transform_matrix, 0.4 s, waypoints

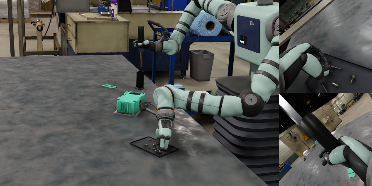R 450 -515 238, 90 43 0, 43 -90 0, 0, tips 13 48 97, 19 40 103, 3 27 99. L 543 277 0, 21 3 -98, -2 -100 -4, 0, tips 15 -34 90, 16 -44 91, 5 -36 59. Base. Camera 919 1482 566, -24 -93 -27, -97 24 3
right matrix: -0.002 0.435 0.900 0.450 -0.002 -0.900 0.435 -0.515 1.000 -0.001 0.002 0.238; gripper: 0.000; thumb: 0.013 0.048 0.097; index: 0.019 0.040 0.103; middle: 0.003 0.027 0.099
left matrix: 0.977 -0.017 0.211 0.543 -0.024 -0.999 0.031 0.277 0.211 -0.035 -0.977 0.000; gripper: 0.000; thumb: 0.015 -0.034 0.090; index: 0.016 -0.044 0.091; middle: 0.005 -0.036 0.059
base: 0.000 0.000 0.000

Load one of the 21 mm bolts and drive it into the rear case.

right matrix: 0.002 0.428 0.904 0.450 -0.006 -0.904 0.428 -0.514 1.000 -0.006 0.001 0.239; thumb: 0.019 0.066 0.085; index: 0.014 0.022 0.092; middle: 0.002 0.024 0.096
left matrix: 0.977 -0.017 0.211 0.543 -0.024 -0.999 0.030 0.278 0.210 -0.034 -0.977 0.012; thumb: 0.016 -0.038 0.088; index: 0.017 -0.041 0.090; middle: 0.005 -0.036 0.057
